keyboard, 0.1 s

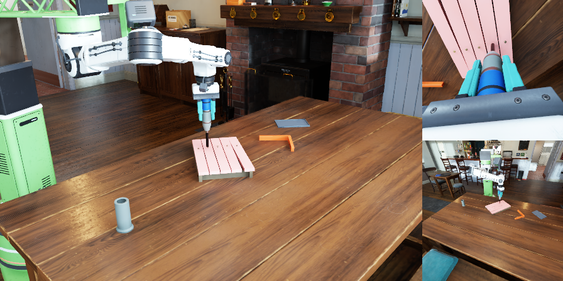R -32 459 1428, 0 100 0, -99 0 -12, 35. Base. Camera 625, -1 36 93, 100 3 0

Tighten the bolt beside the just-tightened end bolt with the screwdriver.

> x35
